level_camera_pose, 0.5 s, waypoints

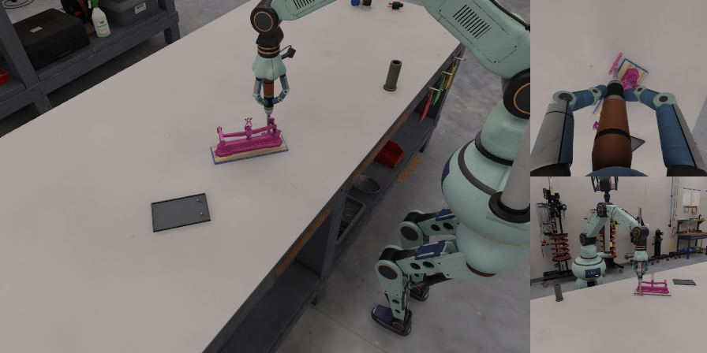R 9 694 968, 1 100 -1, 26 -1 -97, 22, tips 0 -26 146, 14 7 142, -14 7 142. Base. Camera 836, 0 73 69, 100 1 0
R502673492501600499526499403022t500500500i500500500m500500500 B500500500

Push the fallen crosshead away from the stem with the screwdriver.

R504673495501600499526499403007t500530484i483480485m518479483
